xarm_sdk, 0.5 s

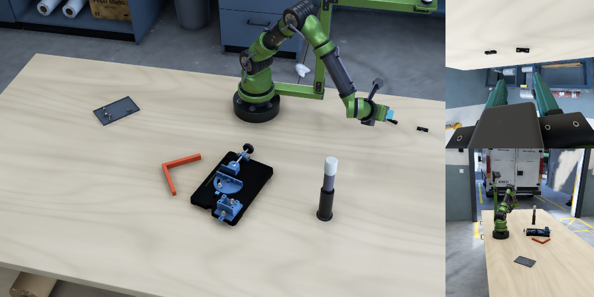R 73 434 112, -69 41 -60, -37 -91 -19, 46. Camera 1487 334 1287, -68 -22 -70, -26 97 -5
arm.set_servo_cartesian([73.2, 433.6, 112.3, -162.2, 51.1, -8.3])
arm.set_gripper_position(414)

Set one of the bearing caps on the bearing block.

arm.set_servo_cartesian([22.1, 463.6, 67.5, -176.5, 59.0, -25.2])
